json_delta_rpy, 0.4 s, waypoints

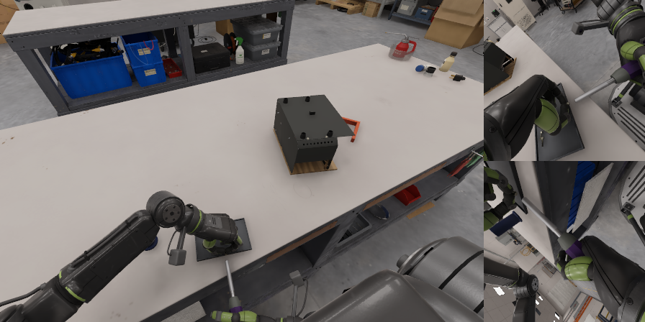R 189 -11 39, 32 86 40, 35 28 -89, 0, tips 35 64 103, 20 39 67, 6 37 67, -9 32 64, -23 34 64. L 329 -105 9, -13 0 -99, 24 97 -3, 0, tips 18 -41 105, 19 -53 107, 6 -45 64, -10 -42 57, -22 -42 52. Base. Head -26 46. Camera 93 -37 606, 62 -31 -72, -44 -90 0

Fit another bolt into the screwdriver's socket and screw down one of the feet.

{"right": {"position": {"x": 0.0, "y": 0.2, "z": 0.3}, "rotation": {"roll": -0.3, "pitch": 0.0, "yaw": 0.0}, "thumb": {"thumb_x": -0.6, "thumb_y": 0.8, "thumb_z": -0.4}, "index": {"index_x": 0.9, "index_y": 7.0, "index_z": -10.0}, "middle": {"middle_x": -0.3, "middle_y": 8.9, "middle_z": -10.0}, "ring": {"ring_x": -1.4, "ring_y": 10.6, "ring_z": -12.9}, "little": {"little_x": 0.0, "little_y": 7.0, "little_z": -18.0}}, "left": {"position": {"x": -1.0, "y": 0.9, "z": -7.4}, "rotation": {"roll": -0.2, "pitch": -0.4, "yaw": 0.0}, "thumb": {"thumb_x": 0.6, "thumb_y": -2.1, "thumb_z": -1.5}, "index": {"index_x": 0.3, "index_y": 2.8, "index_z": -1.5}, "middle": {"middle_x": 0.0, "middle_y": -0.1, "middle_z": 0.7}, "ring": {"ring_x": -0.2, "ring_y": -0.5, "ring_z": -0.6}, "little": {"little_x": 0.4, "little_y": 0.4, "little_z": 0.4}}, "head": {"pan": 0.1, "tilt": 0.0}}
